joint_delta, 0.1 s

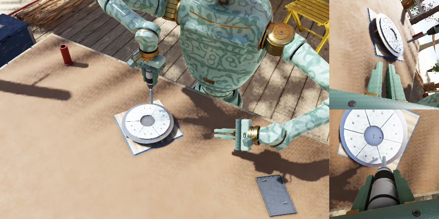R joints 134 36 -106 114 143 -99 103, 463 -135 209, 1 1 -100, 1 -100 -1, 33. L joints 79 71 -85 109 -42 46 -55, 491 180 104, 14 -92 -37, -66 -36 65, 8. Torso joints 200. Base. Camera 1157 339 976, -57 -34 -75, -51 86 0

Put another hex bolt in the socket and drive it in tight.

R489515494512481505495490 L536509474490464516614501 B500500500
